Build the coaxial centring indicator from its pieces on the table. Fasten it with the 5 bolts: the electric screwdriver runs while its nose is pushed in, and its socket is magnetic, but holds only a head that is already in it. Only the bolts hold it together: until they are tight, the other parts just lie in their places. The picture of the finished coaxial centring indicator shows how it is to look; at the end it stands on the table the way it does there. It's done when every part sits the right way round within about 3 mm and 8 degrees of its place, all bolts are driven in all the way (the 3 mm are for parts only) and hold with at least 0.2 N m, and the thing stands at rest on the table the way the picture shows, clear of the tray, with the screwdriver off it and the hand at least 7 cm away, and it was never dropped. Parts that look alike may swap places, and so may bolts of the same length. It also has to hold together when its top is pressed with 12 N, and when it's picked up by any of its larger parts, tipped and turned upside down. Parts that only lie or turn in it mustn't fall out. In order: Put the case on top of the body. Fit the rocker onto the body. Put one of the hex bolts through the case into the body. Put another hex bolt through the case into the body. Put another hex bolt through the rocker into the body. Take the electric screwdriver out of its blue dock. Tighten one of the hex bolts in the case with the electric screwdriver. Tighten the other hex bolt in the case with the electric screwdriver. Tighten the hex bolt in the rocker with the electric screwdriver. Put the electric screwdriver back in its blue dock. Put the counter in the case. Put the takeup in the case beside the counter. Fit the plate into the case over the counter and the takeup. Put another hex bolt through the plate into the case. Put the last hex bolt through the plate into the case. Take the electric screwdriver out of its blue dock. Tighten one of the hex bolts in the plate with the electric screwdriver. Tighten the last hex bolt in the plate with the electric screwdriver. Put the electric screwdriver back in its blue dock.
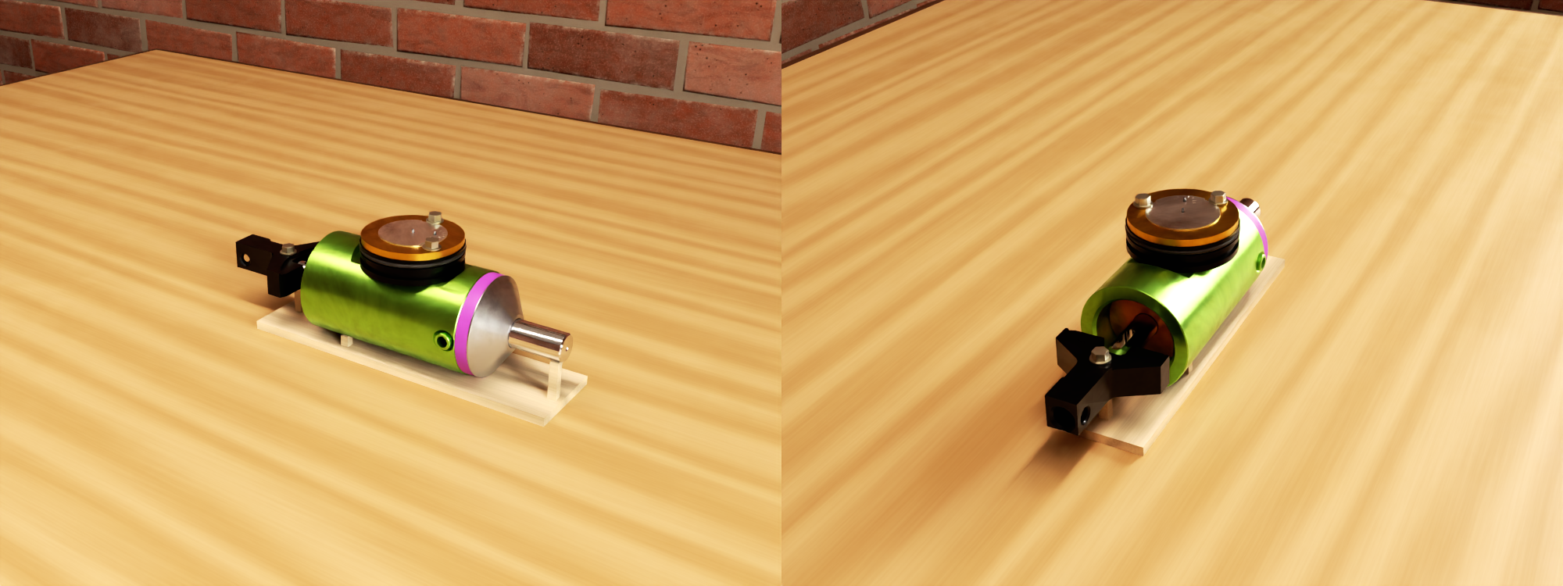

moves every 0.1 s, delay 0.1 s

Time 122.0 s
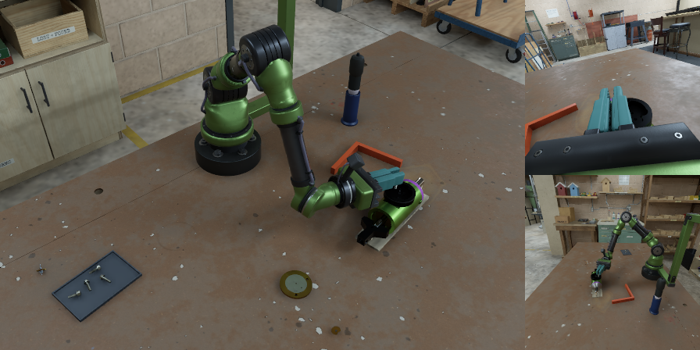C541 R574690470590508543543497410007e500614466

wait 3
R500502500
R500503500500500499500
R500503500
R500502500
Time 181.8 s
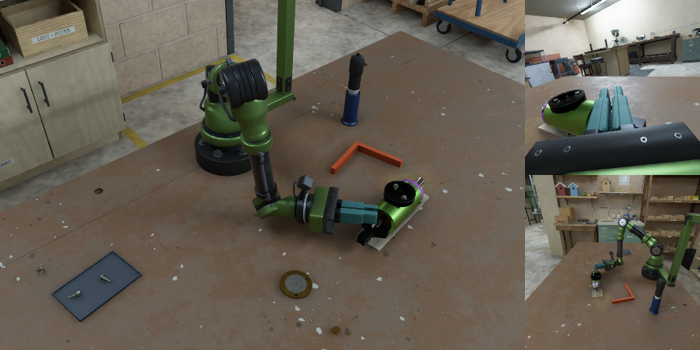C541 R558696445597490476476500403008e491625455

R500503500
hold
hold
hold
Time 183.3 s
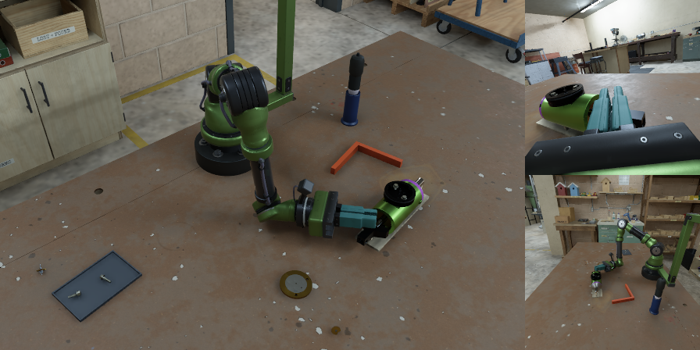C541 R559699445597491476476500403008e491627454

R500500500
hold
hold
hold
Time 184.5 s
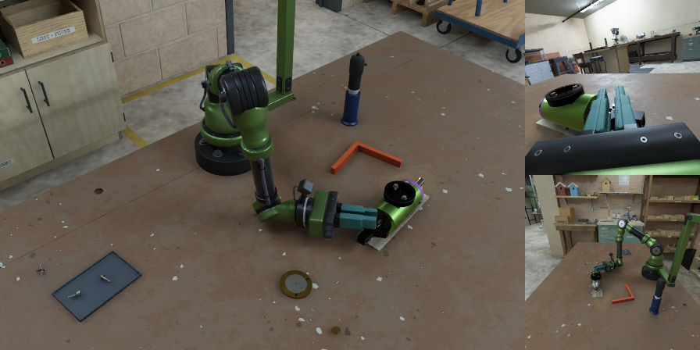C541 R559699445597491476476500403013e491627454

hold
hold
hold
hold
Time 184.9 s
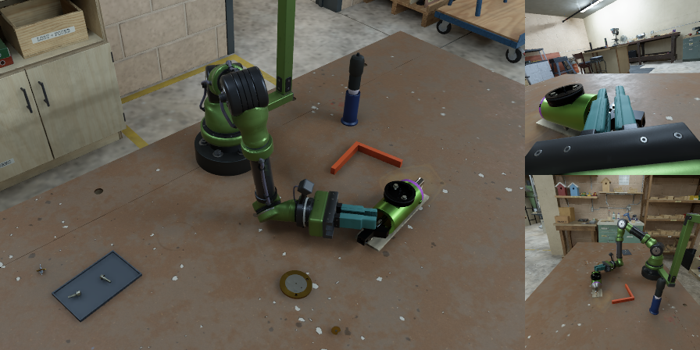C541 R559699445597491476476500403013e491627454

hold
hold
hold
hold
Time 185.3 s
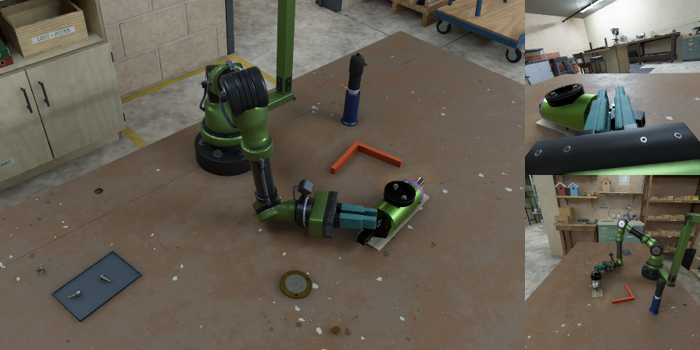C541 R559699445597491476476500403013e491627454

hold
hold
hold
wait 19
R500494500
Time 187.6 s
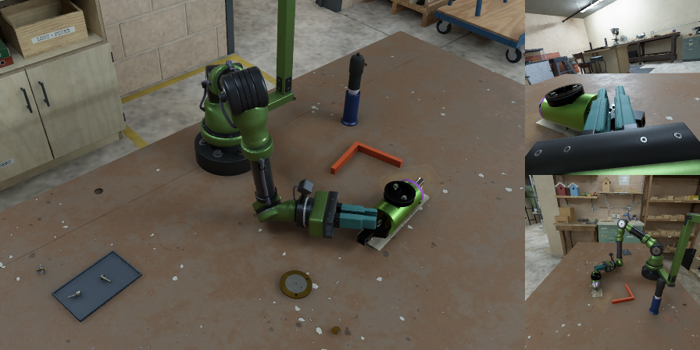C541 R559699445597491476476500403013e491627454

R500486500500500500540
R502479502499500505540
R506473505497500512540
R510472508494499519540
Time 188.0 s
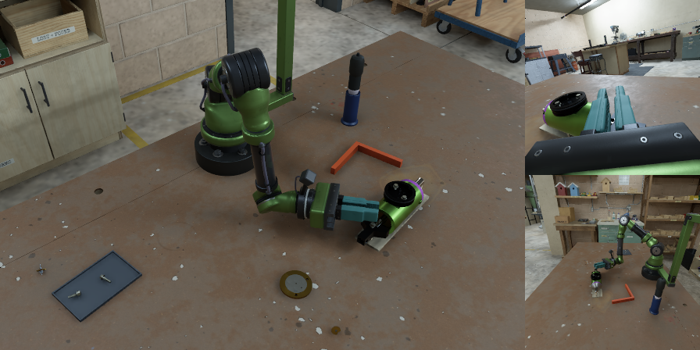C541 R560690446597498476476496403013e493615463

R512475509493499523540
R511478509493498523529
R510481509494498522500
R510483509494497522500
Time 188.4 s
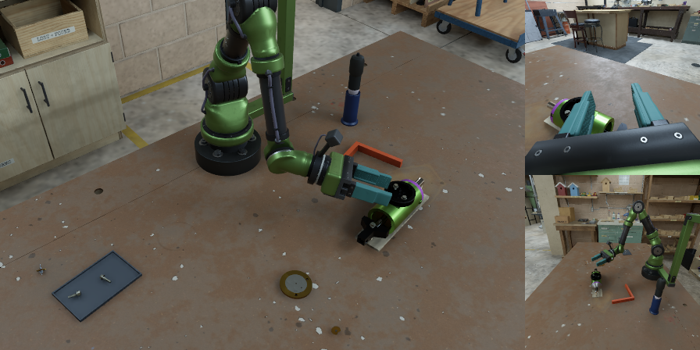C541 R564681450594527478483480404056e494594490

R510484509495496523500
R509485508495496521500
R507486507495496519500
R506488506496496517500
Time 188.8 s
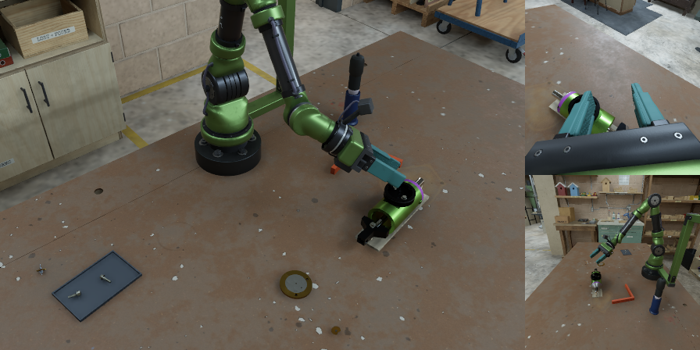C541 R568674454583553480496470405056e488588507

R505489505497496514500
R505490504498496512500
R505490505499496511500
R504491504499497511500
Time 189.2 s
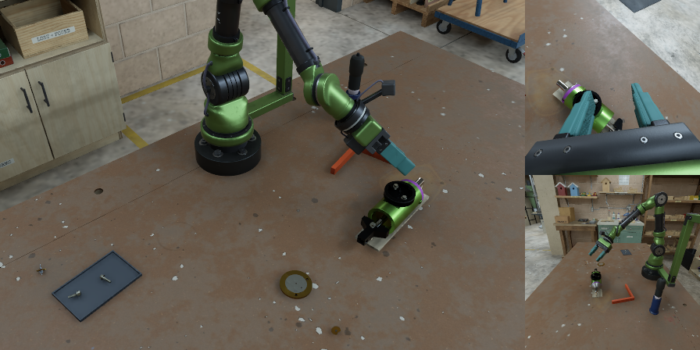C541 R571669456572567483508467406056e485587512

R503491504498497510500
R503491505498496511500
R504490506499495512500
R505489508498493514500
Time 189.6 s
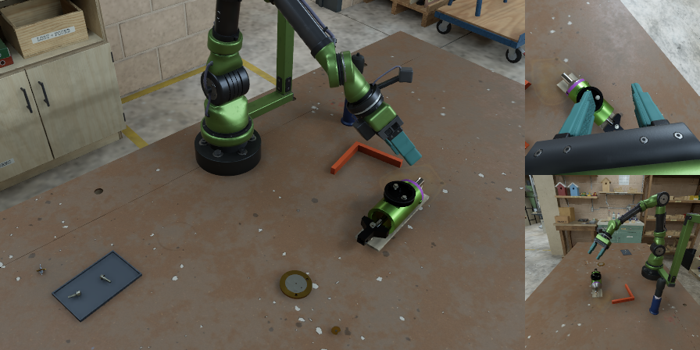C541 R572665458562577485519467408056e485587514

R505487510498492515500
R506484513498489518500
R507482516497486521500
R509481520497483523500
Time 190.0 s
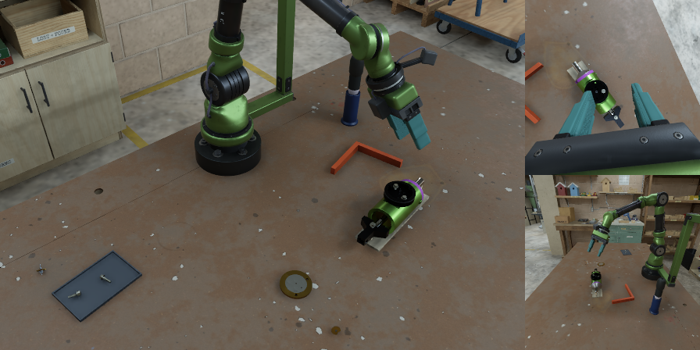C541 R575658463542590491542472414056e489587512

R510479525497480523500
R510479531498477522500
R510479536499473520500
R509483541500471517500
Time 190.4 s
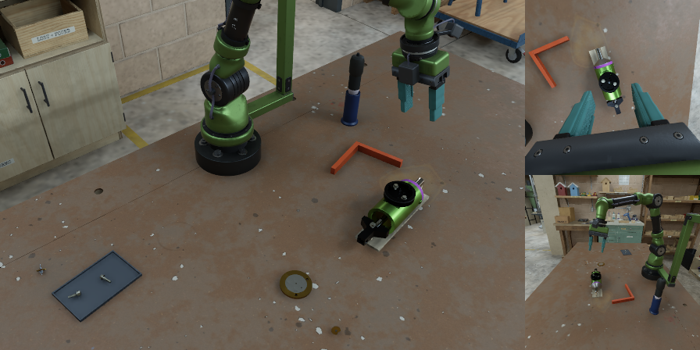C541 R580649476513599496575488435056e500590508

R509488546501469513500
R509493551501467509500
R508497554501466505500
R506499555500466502500
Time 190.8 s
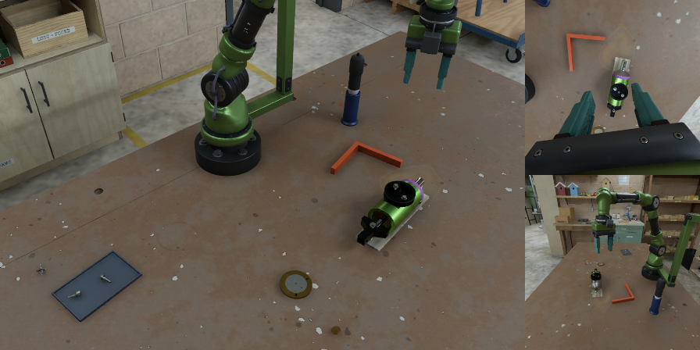C541 R584645497500600500597500477056e507592510

R504501556500466500500
R500503555501466500500
R495506553501466500500
R491508551500466500500
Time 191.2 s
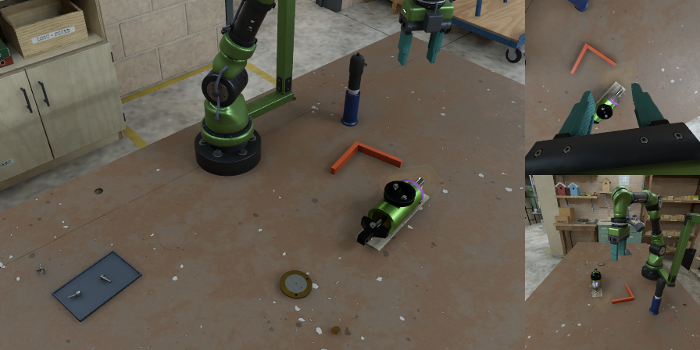C541 R584647521500600500596501527056e506592514

R488509549500466500500
R481511546500466500500
R474514544501466500500
R470517542501466500500
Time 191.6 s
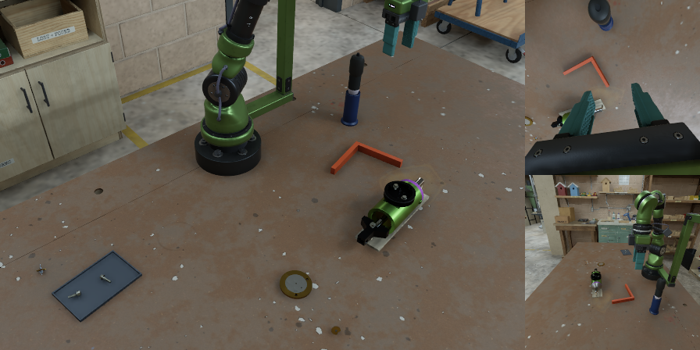C541 R576652541500600499571500571056e501589519

R468519541500466500500
R470521536500470501500
R474523531500475501500
R482520521500482500500
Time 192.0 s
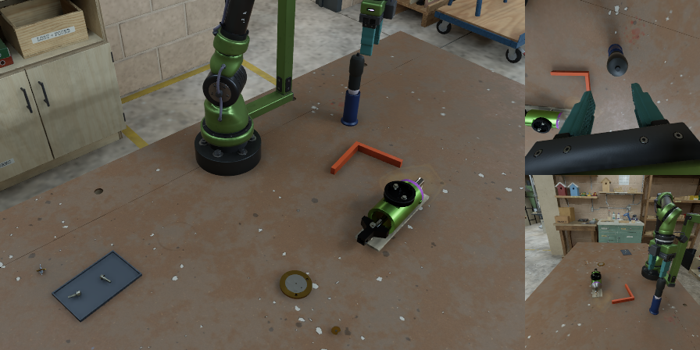C541 R564661556500600499533501594056e496588522

R490515512501490500500
R496510505501496500500
R498506502
R500503500
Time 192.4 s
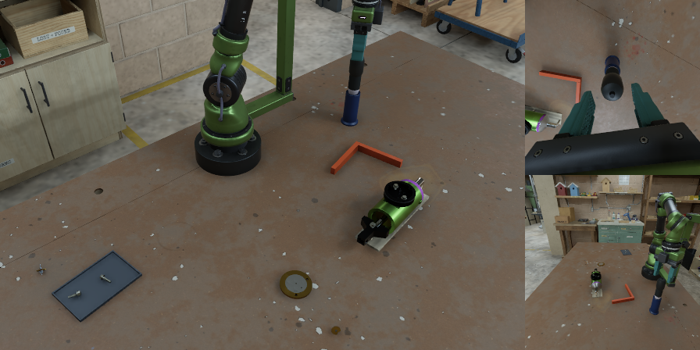C541 R561666559500600500524500597056e495588522

hold
hold
hold
R500500500
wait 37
R500504500
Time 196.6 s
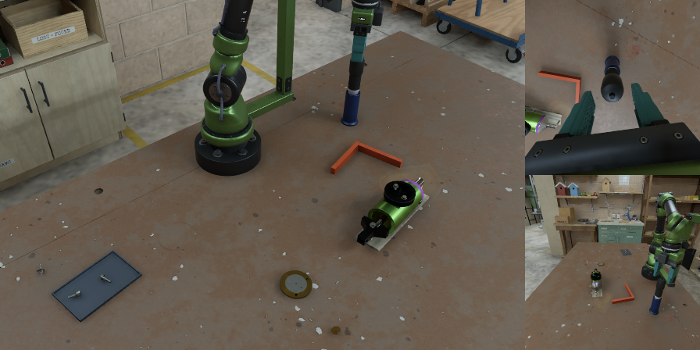C541 R561666559500600500524500597056e495588522

R500510499
R500515499
R499516500
R499516500
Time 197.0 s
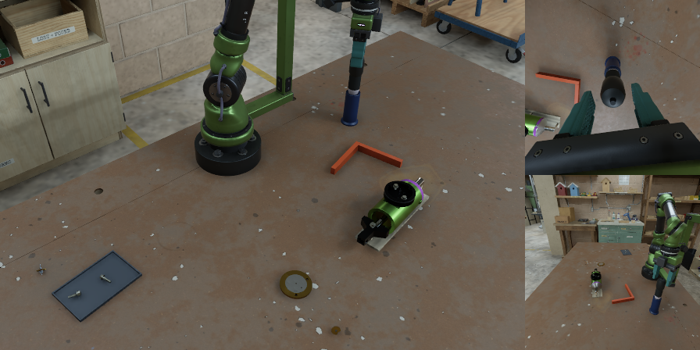C541 R561671559500600500524500597056e497588522

R500515500
R501515500
R501515500
R500515500
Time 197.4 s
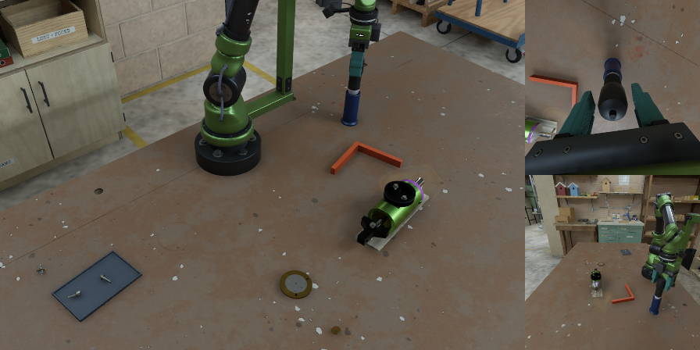C541 R561678559500600500524500597056e500589522

R501515501
R501514501
R500512500
R500508500
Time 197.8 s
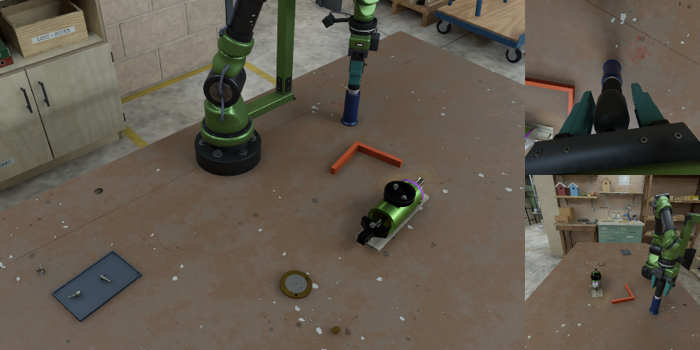C541 R561684559500600500524500597056e503590522

R500505500
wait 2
R500500500500500500460
R500500500500500500460
R500500500500500500460
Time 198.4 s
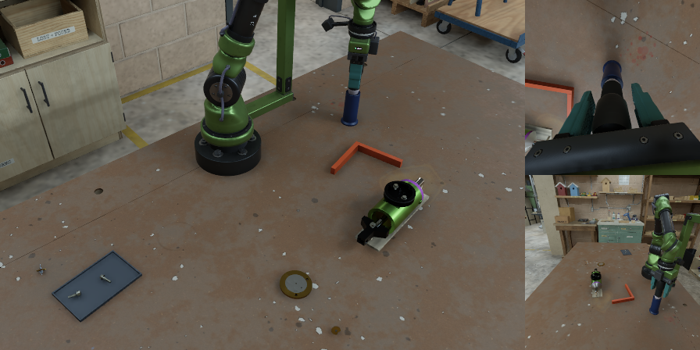C541 R561685559500600500524500597056e504590522

hold
R500500500500500500460
R500500500500500500490
R500500500500500500490
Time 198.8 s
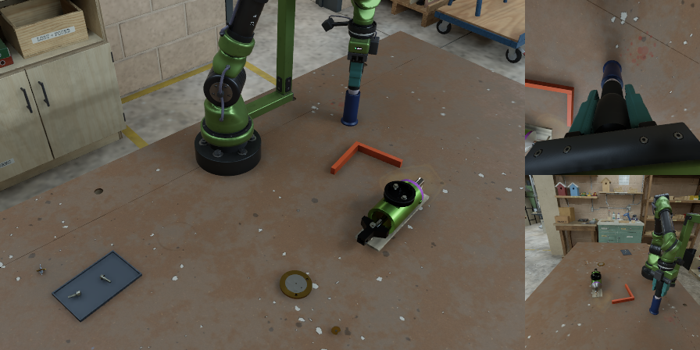C541 R561685559500600500524500597038e504590521

R500500500500500500490
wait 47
R500499500
R500492499
R500482499
R500470500
R500462501
R500457502
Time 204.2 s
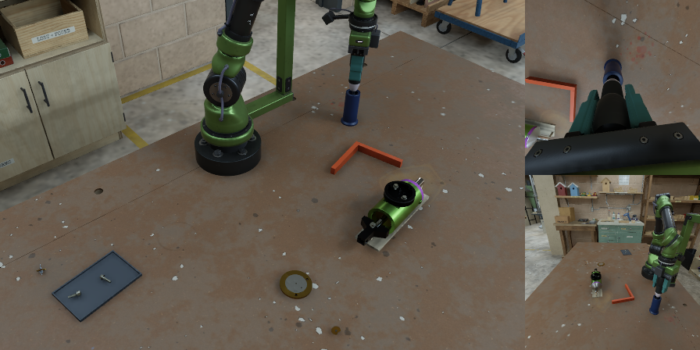C541 R561676559500600500524500597038e498589522

R501455500
R505457491500503500500
R510461480500506500500
R515471468500510501500
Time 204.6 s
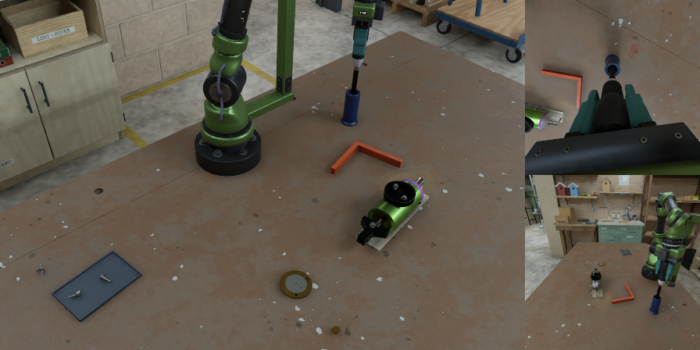C541 R562658557500600500527500596038e493587522

R519481458499513500500
R519488452499515500500
R518491450500515500500
R515493448500515500500
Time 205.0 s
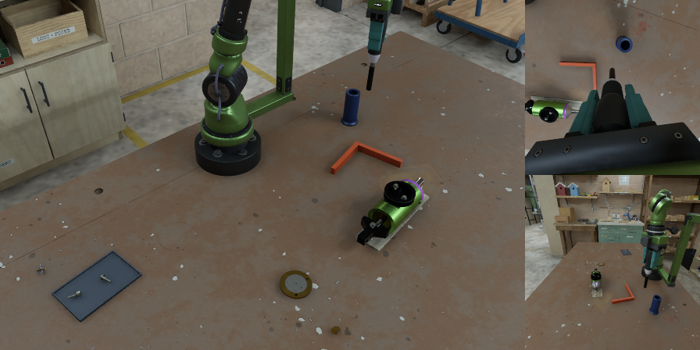C541 R569650539500600500545500589038e495588519

R510494445500515500500
R506496444499515500500
R503498444499515500500
R502501445499515500500
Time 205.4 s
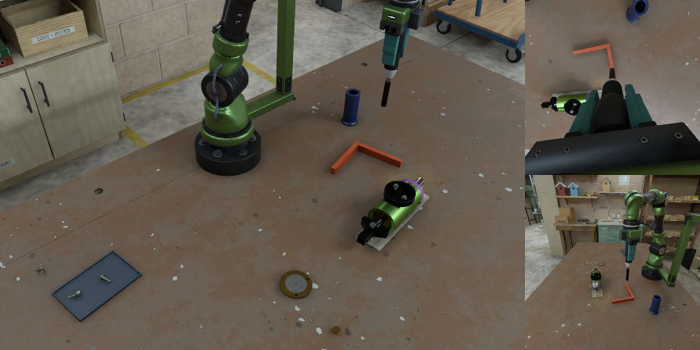C541 R573649516500600500563501577038e496588515

R500503446500516500500
R500504446500516500500
R499505446500516499500
R499509447499516500500
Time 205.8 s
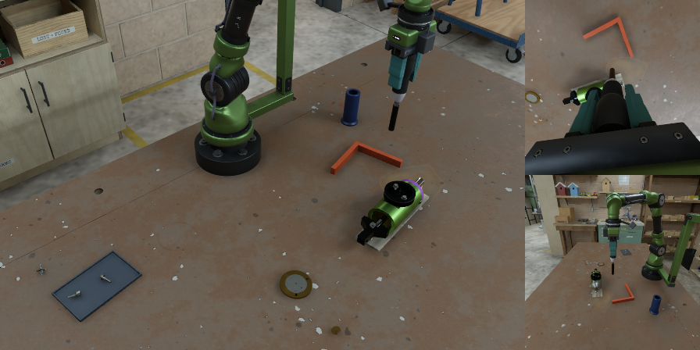C541 R573650492499600500580500560038e499590510

R499513449499515500500
R499520457500513500500e508507481
R499524467500511499500
R500521482500506500500
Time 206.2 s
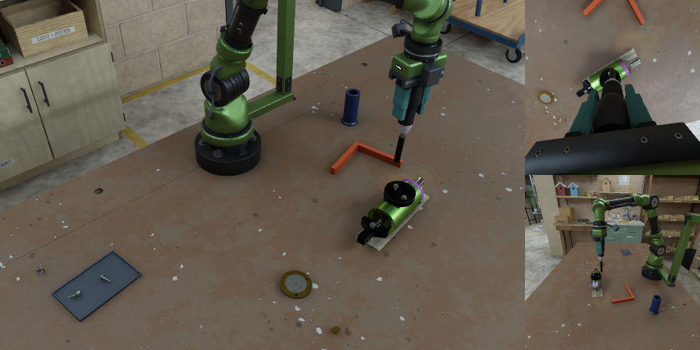C541 R573657472500600500591500542038e502592502

R500515493500502500500
R500509499
R499505500
R500502500
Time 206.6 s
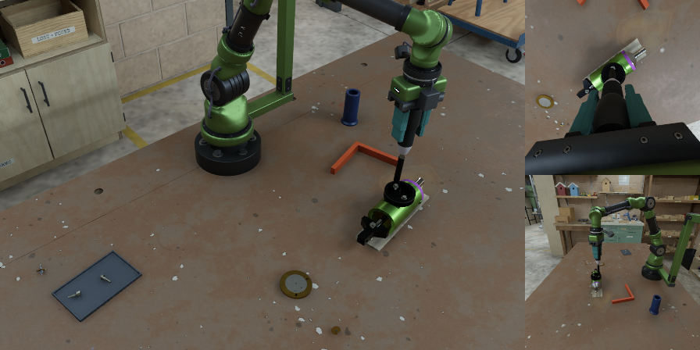C541 R573664469500600500592500539038e503593501

hold
hold
hold
R500499500
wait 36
R500500500
R500502500
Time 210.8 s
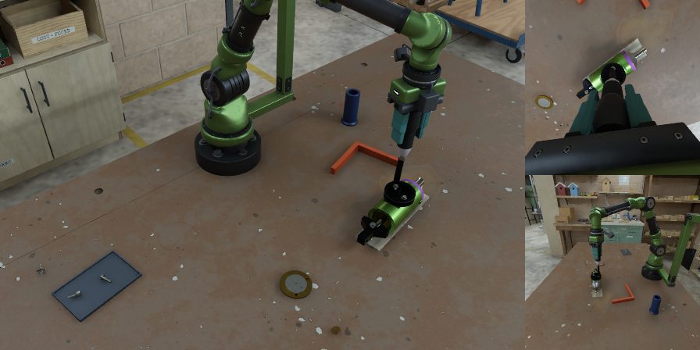C541 R573664469500600500592500539038e503593501

R500503500
R501502500
R501502500
R500502500
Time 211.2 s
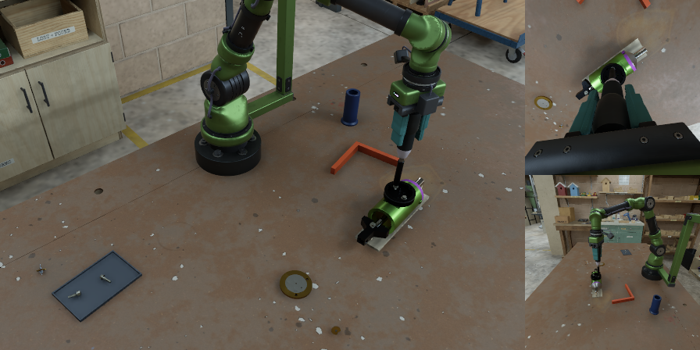C541 R573665469500600500592500539038e504593501

R500502500
R500502500
R500503500
R500504500
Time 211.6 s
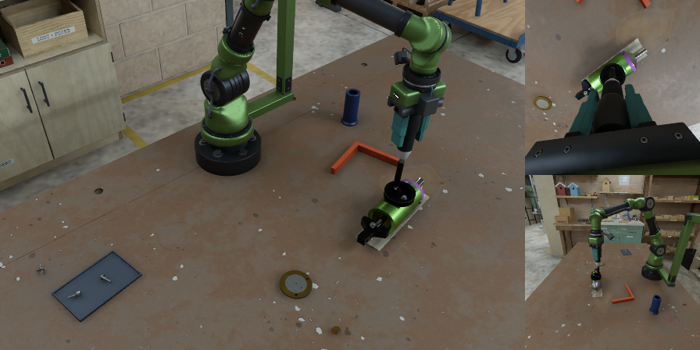C541 R573666469500600500592500539038e504593501

R500505500
R500505500
R500505500
hold
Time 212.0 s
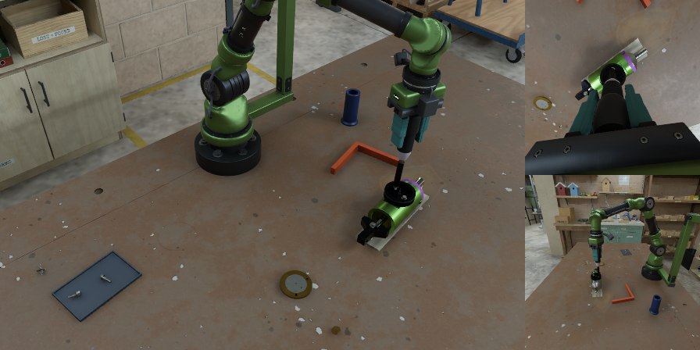C541 R573667469500600500592500539038e504593501

hold
hold
hold
hold
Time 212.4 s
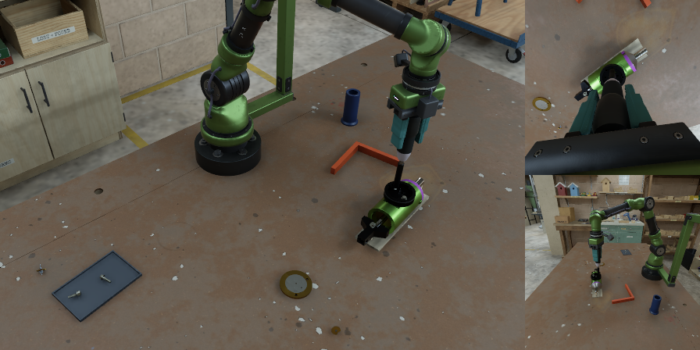C541 R573667469500600500592500539038e504593501

hold
hold
R500503500
hold
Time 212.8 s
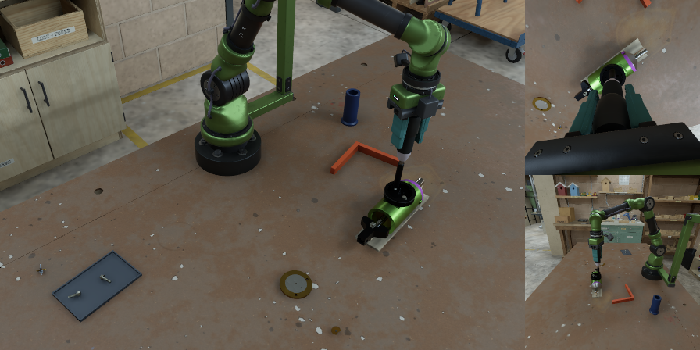C541 R573667469500600500592500539038e504593501

hold
R500503500
hold
hold
hold
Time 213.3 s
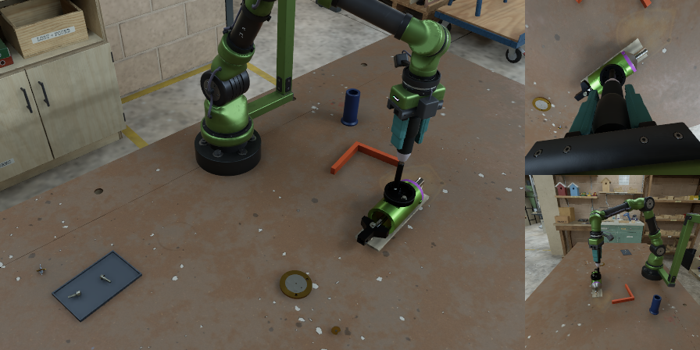C541 R573667469500600500592500539038e504593500

hold
R500503499
hold
R500504500
